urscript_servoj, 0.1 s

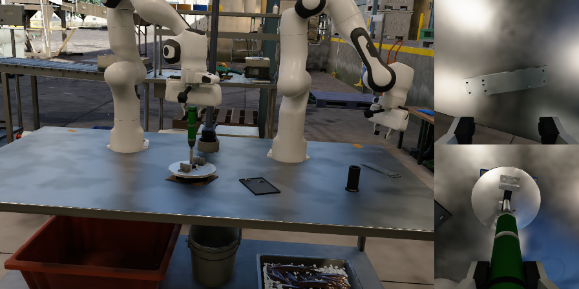R joints 79 -7 -35 138 -6 47 64, 407 -28 1010, 1 -1 -100, -26 -97 0, 30. L joints -70 -7 -6 155 9 42 27, 162 715 917, 7 -20 -98, -94 -34 0, 58. Camera 1883 149 1309, -96 -6 -27, -7 100 4
servoj([1.3761, -0.1153, -0.6060, 2.4101, -0.1113, 0.8213, 1.1091]) # right
rq_move(160) # right
servoj([-1.2205, -0.1159, -0.1104, 2.6981, 0.1578, 0.7395, 0.4657]) # left
rq_move(72) # left

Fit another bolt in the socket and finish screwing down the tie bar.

servoj([1.3762, -0.1072, -0.6066, 2.4079, -0.1107, 0.8191, 1.1074]) # right
rq_move(254) # right
